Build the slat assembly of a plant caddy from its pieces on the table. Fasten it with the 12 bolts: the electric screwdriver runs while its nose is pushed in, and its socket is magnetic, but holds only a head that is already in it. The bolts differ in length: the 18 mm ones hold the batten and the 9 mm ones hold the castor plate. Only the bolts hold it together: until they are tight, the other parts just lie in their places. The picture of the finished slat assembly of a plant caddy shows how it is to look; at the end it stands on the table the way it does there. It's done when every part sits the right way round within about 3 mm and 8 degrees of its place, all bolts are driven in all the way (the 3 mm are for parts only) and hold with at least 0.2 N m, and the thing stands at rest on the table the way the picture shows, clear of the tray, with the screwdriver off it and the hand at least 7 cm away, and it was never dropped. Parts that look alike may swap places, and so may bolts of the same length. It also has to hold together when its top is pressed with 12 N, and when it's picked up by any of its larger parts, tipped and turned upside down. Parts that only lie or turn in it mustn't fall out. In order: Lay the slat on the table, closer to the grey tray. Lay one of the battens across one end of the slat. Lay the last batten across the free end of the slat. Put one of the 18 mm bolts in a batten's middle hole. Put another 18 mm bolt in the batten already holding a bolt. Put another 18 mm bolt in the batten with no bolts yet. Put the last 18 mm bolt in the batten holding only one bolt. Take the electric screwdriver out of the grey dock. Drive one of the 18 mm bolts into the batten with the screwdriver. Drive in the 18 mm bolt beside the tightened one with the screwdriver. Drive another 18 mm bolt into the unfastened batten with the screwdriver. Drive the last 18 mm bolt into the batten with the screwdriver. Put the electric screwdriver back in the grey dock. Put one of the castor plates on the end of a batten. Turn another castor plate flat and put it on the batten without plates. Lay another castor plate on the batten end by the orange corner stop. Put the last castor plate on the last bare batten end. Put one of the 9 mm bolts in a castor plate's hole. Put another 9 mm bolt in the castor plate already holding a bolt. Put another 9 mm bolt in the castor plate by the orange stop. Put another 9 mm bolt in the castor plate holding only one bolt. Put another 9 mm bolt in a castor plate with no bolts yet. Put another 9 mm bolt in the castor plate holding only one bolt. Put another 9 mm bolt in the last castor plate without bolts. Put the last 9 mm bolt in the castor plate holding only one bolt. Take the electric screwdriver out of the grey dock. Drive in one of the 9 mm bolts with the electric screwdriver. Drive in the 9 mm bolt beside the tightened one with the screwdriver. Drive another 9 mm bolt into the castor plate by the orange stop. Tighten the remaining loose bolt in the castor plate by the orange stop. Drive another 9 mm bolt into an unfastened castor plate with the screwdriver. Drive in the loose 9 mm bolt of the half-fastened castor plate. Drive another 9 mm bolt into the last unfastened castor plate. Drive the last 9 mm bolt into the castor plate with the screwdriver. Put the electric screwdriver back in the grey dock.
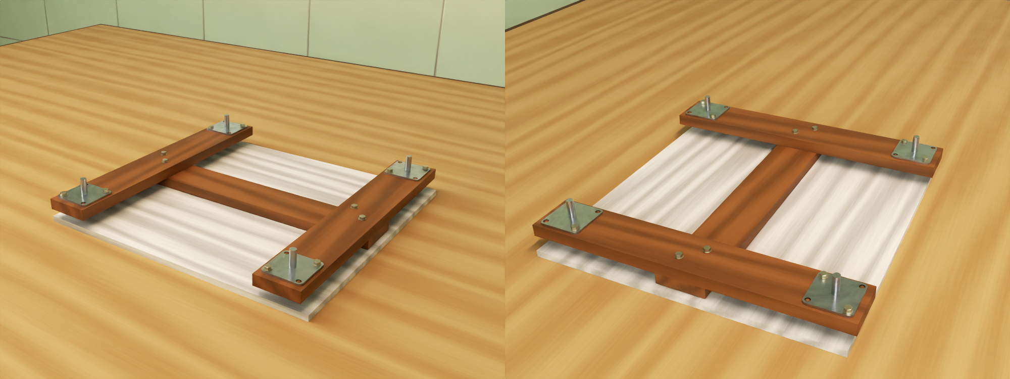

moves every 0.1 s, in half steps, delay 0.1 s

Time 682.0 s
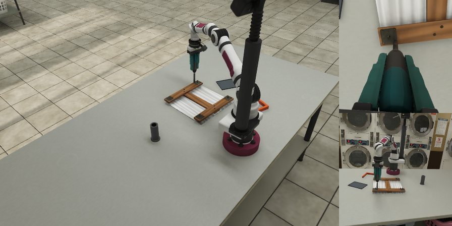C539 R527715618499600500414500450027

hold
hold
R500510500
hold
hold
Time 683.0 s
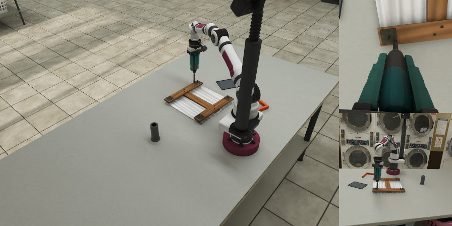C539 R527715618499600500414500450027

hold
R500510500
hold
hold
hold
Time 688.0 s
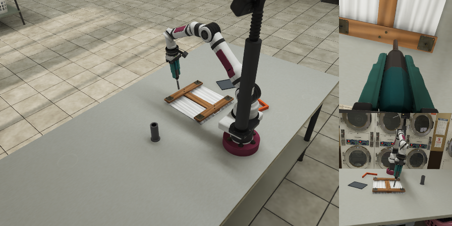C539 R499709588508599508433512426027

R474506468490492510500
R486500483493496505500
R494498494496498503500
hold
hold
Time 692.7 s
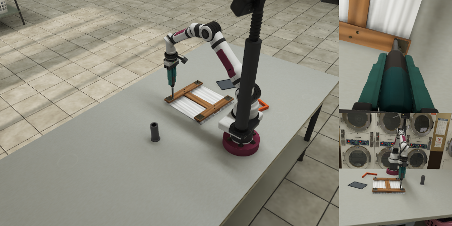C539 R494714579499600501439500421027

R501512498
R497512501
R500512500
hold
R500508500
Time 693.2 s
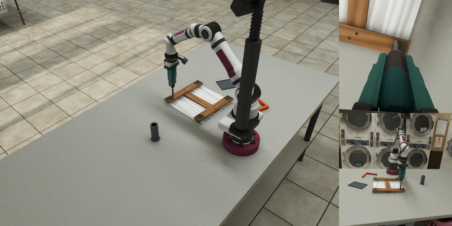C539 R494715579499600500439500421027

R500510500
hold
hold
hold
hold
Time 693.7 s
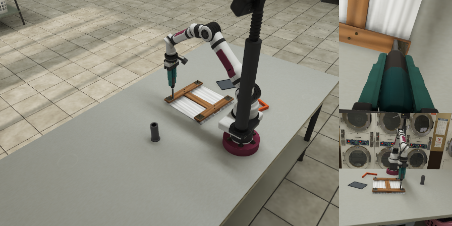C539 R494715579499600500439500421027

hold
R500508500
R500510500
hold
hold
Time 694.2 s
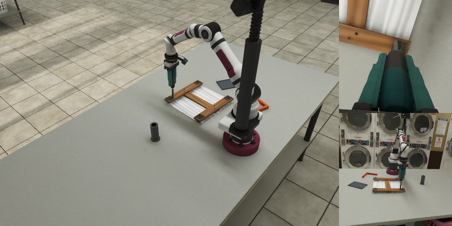C539 R494715579499600500439500421027

hold
hold
hold
R500510500
hold
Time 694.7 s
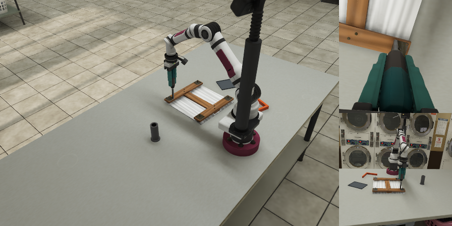C539 R494715579499600500439500421027

hold
hold
hold
hold
hold
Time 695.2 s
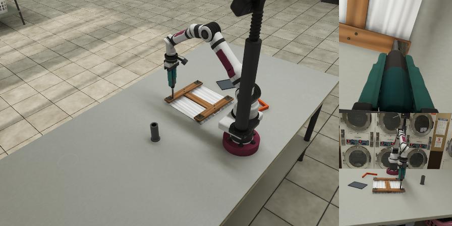C539 R494716579499600500439500421027

hold
hold
hold
hold
hold
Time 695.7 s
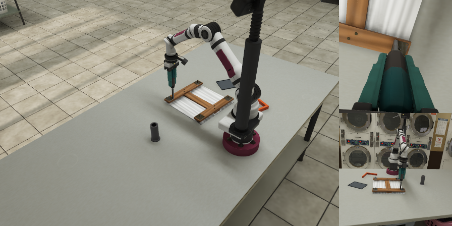C539 R494716579499600500439500421027

hold
hold
hold
hold
hold
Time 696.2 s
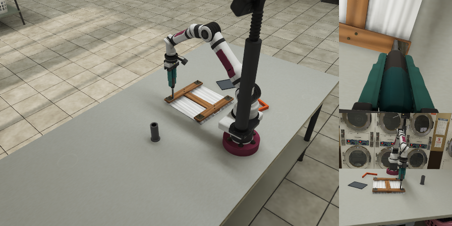C539 R494716579499600500439500421027

hold
hold
hold
R500506500
R500502500
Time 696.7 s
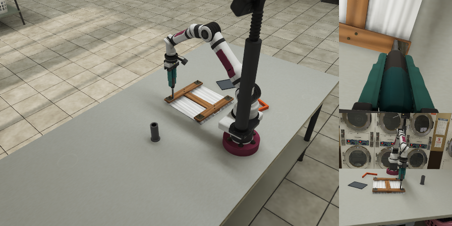C539 R494716579499600500439500421027

R500500500
R498498499501500498500
R497498496505500496500
R495500493507500495500
R493500492510500494500
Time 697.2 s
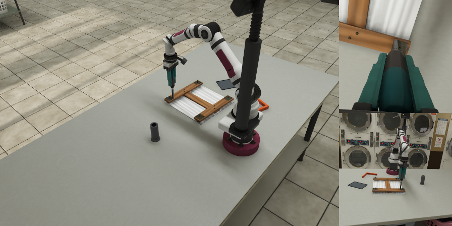C539 R494715578501600503439503421027

R494502490512500491500
R494502490512500491500
R492504489512500491500
R492504489513500489500
R491506488513500489500
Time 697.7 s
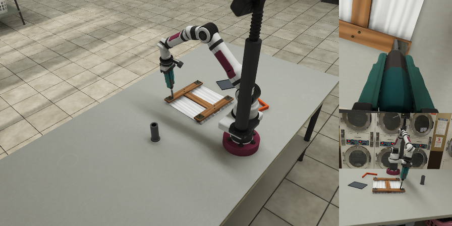C539 R492715575509599514439517422027

R492506489512500491500
R492506489512500491500
R492506489512498491500
R492506489511500488500
R491506491510500490500
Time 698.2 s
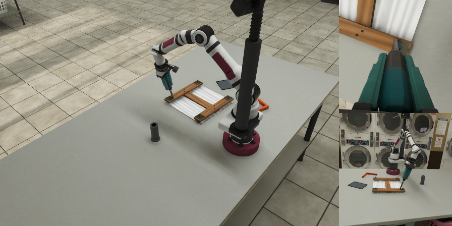C539 R489716573519595526442532425027

R493506492511500492500
R495504493510500494500
R497504494507500495500
R497502496
R498498499
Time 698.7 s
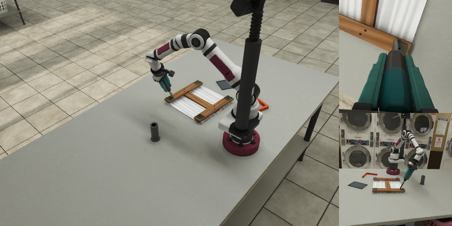C539 R488717571525591534444542429027

R500496500
R500492500
R500490500
R500490500
R500486500
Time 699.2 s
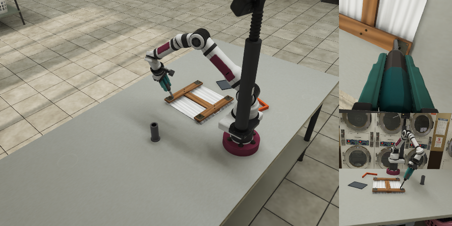C539 R488715571525591534444542428027

R497476505495500504500
R493468510489502508500
R490462519481502515500
R486466526474500518500
R483480532470496522500
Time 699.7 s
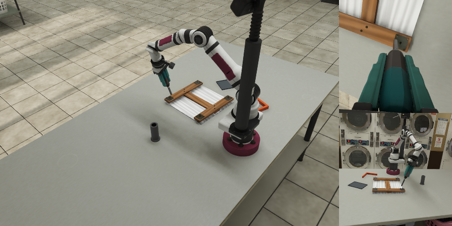C539 R486708573519595524441530425027

R483496532469494524500
R485510528474492522500
R489516521482492517500
R493514512490494510500
R496506507494498506500
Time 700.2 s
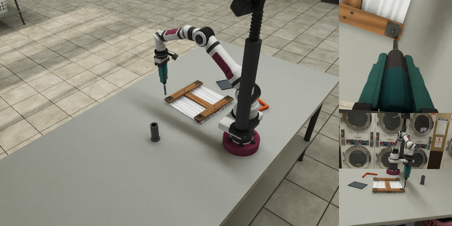C539 R483709580501600502443502418027

hold
R500500500
hold
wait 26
R501500498
R504502497
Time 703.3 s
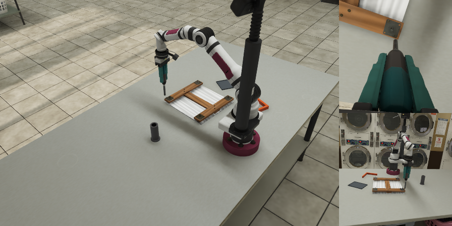C539 R482710580499600500443500418027

R506506497
R509512496
R507514495
R506514494
R504508497
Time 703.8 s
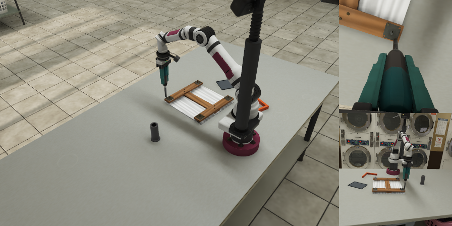C539 R484712579499600501443500418027

R502506501
R500504500498500499500
R500504500
R500506500
R500508500
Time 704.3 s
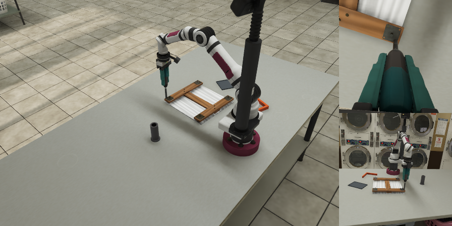C539 R484714579500600500443500418027

R500510500
R500510500
R502510501
R502510501
hold
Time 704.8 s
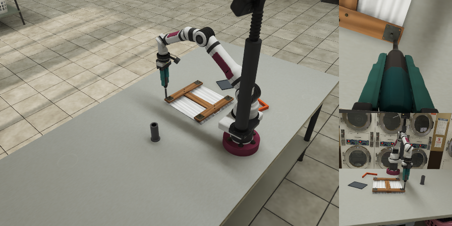C539 R484715579500600500443500418027

R500510500
hold
hold
hold
hold
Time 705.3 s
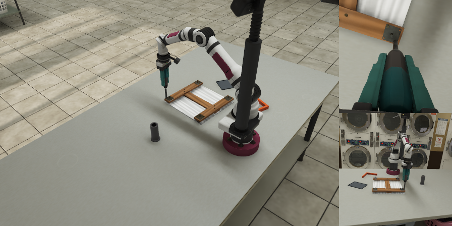C539 R484715579500600500443500418027

hold
hold
hold
hold
hold
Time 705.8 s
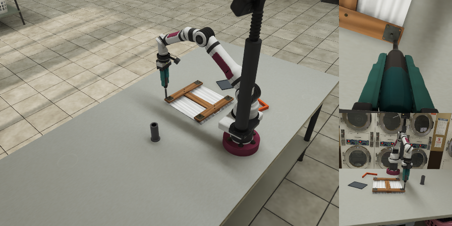C539 R484715579500600500443500418027

R500510500
hold
hold
hold
hold
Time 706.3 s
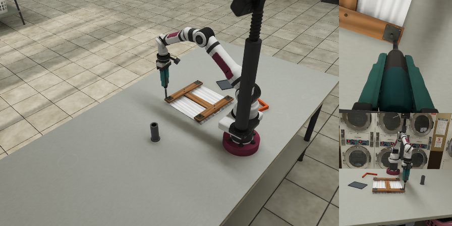C539 R484715579500600500443500418027

hold
hold
R500508500
hold
R502508501
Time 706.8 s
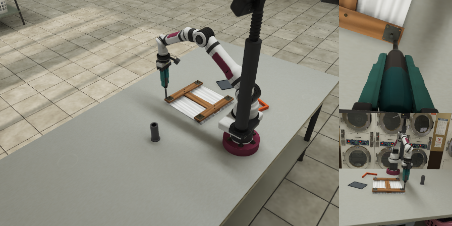C539 R484715579500600500443500418027

hold
hold
R500508500
hold
hold
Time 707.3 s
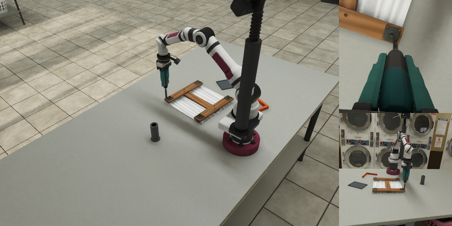C539 R484716579499600500443500418027

hold
hold
hold
hold
hold
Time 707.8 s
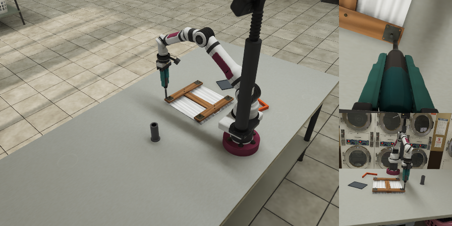C539 R484716579500600500443500418027

hold
hold
hold
hold
hold
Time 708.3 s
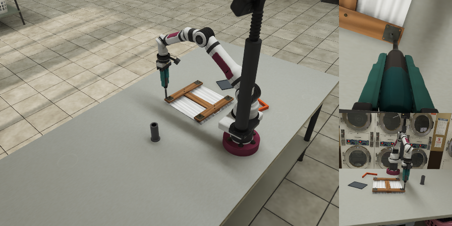C539 R484716579500600500443500418027

hold
hold
hold
hold
hold
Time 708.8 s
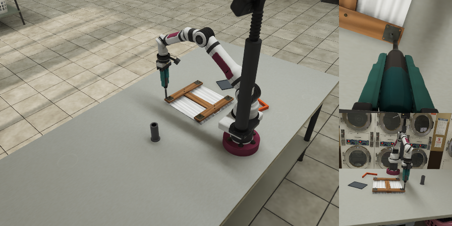C539 R484716579500600500443500418027

hold
hold
hold
hold
hold
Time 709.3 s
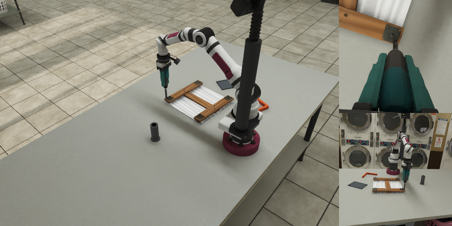C539 R484716579500600500443500418027

hold
hold
hold
hold
hold
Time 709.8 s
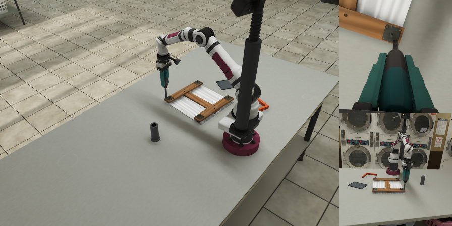C539 R484716579500600500443500418027

hold
hold
hold
hold
hold
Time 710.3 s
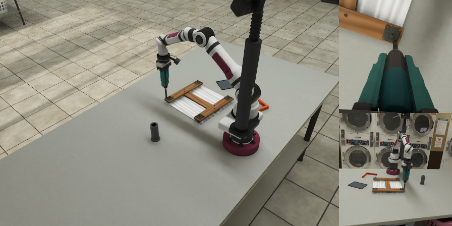C539 R484716579500600500443500418027

hold
hold
hold
hold
hold
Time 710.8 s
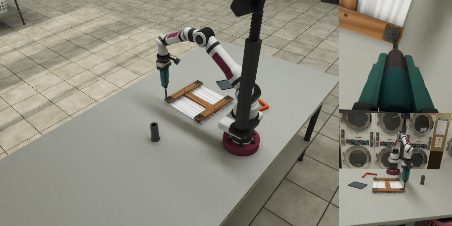C539 R484716579500600500443500418027

hold
hold
hold
hold
hold
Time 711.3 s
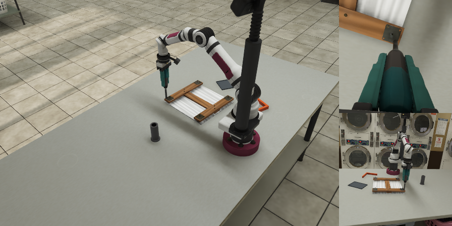C539 R484716579500600500443500418027

hold
hold
hold
hold
hold
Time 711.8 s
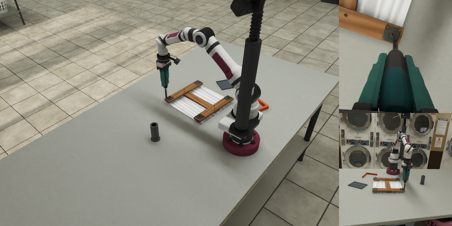C539 R484716579500600500443500418027

hold
hold
hold
hold
hold
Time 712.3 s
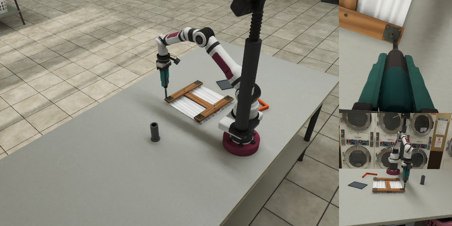C539 R484716579500600500443500418027

hold
hold
hold
hold
hold
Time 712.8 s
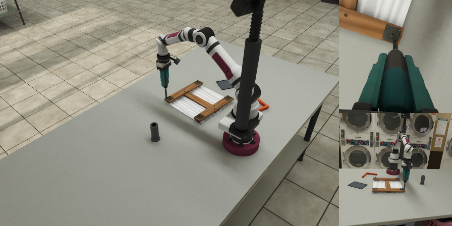C539 R484716579500600500443500418027

hold
hold
hold
hold
hold
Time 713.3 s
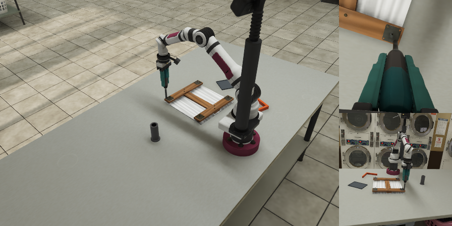C539 R484716579500600500443500418027

hold
hold
hold
hold
hold
